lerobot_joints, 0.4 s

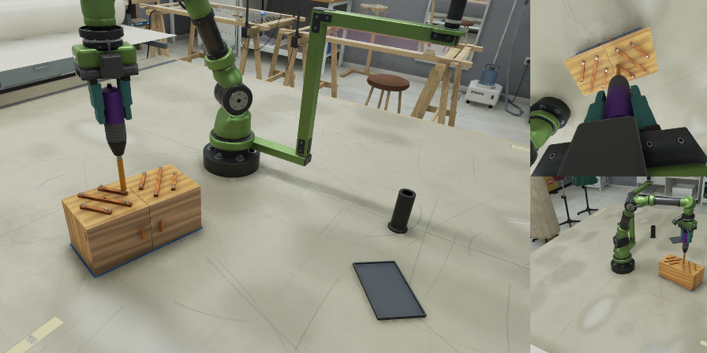R joints 34 20 50 79 -48 105 -83, 419 22 1055, 1 2 -100, 90 -43 0, 37. Camera 879 607 1348, -75 -42 -51, -52 85 6
{"j1.pos": 34.2, "j2.pos": 20.3, "j3.pos": 49.7, "j4.pos": 79.2, "j5.pos": -47.6, "j6.pos": 105.1, "j7.pos": -83.5, "grip.pos": 39}

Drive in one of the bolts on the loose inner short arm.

{"j1.pos": 34.1, "j2.pos": 20.2, "j3.pos": 49.7, "j4.pos": 79.2, "j5.pos": -47.6, "j6.pos": 105.1, "j7.pos": -83.5, "grip.pos": 29}
